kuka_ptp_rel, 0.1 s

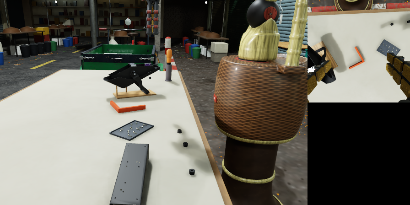R joints -7 0 20 108 0 51 7, 496 53 342, 0 0 -100, 0 100 0, 132. Torso joints 255. Base. Camera 469 1136 400, 2 -95 -31, -100 -2 1

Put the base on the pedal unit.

PTP_REL {A1 -0.15, A2 0.02, A3 0.00, A4 -0.02, A5 -0.07, A6 0.01, A7 0.20}
SET_base({forward 0.0, left 16.6, turn_left 0.00})
